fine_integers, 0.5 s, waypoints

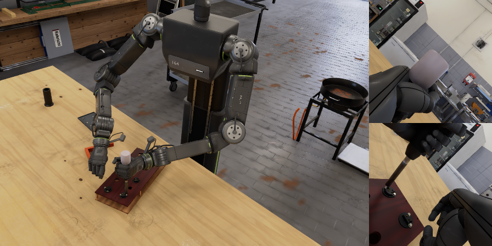R 577 -97 847, 23 13 -97, 84 48 26, 2, tips 14 28 91, 15 50 92, 5 36 62, -9 34 56, -18 33 50. L 596 -30 964, 50 -86 7, -85 -51 -12, 0, tips 29 -53 86, 17 -30 59, 4 -29 59, -8 -25 55, -18 -25 53. Base. Camera 1280 594 1787, -73 -37 -57, -50 86 8
57704,-9692,84741,14940,25894,3381,249,1411,2824,9064,1512,5046,9195,511,3620,6175,-866,3357,5551,-1824,3303,5014,59613,-3014,96418,14897,-9780,17166,0,2929,-5295,8617,1655,-3021,5876,421,-2892,5873,-752,-2543,5545,-1785,-2465,5341,0,0,0

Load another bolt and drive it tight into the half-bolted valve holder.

57696,-9723,84762,14941,25890,3384,248,1390,2859,9079,1518,4997,9155,505,3551,6110,-869,3348,5546,-1799,3264,4976,59382,-2986,96304,14935,-9812,17141,0,2838,-5452,8530,1751,-4020,4777,464,-3787,4872,-896,-3452,4350,-1829,-3349,3838,-2,15,4
